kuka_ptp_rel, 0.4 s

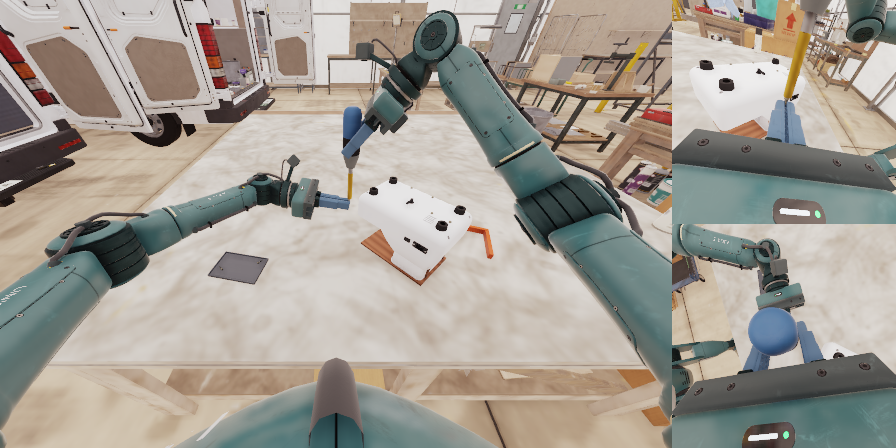R joints 84 16 -44 68 87 -96 -31, 570 -28 365, 10 60 -79, 99 -16 0, 36. L joints 74 23 -84 57 -16 60 -96, 570 -21 223, -9 -99 -13, -100 9 0, 2. Torso joints 362. Base. Head 0 40. Camera 115 0 540, 77 0 -64, 0 -100 0

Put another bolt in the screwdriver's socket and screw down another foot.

R: GRIP(26.2)
L: PTP_REL {A1 0.20, A2 -0.22, A3 0.03, A4 -0.07, A5 -0.05, A6 -0.11, A7 0.25}
L: GRIP(0.0)
